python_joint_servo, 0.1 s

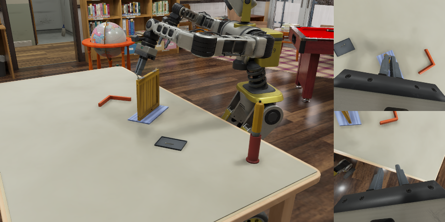R joints 103 83 -80 129 -93 89 -13, 388 -320 274, 42 0 -91, 78 -50 37, 34. L joints 96 23 -86 84 -109 94 -98, 563 109 236, 38 15 -91, 38 -92 1, 6. Torso joints 367. Base. Camera 653 1447 613, -15 -91 -39, -99 16 0
right.servo_j([1.794, 1.446, -1.395, 2.258, -1.616, 1.562, -0.234])
right.gripper.move(0.034)
left.servo_j([1.673, 0.400, -1.501, 1.465, -1.904, 1.635, -1.709])
left.gripper.move(0.006)
torso.move(0.367)
base.move(0.000, 0.000, 0.000)

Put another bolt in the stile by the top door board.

left.servo_j([1.673, 0.401, -1.509, 1.480, -1.924, 1.630, -1.695])
left.gripper.move(0.000)
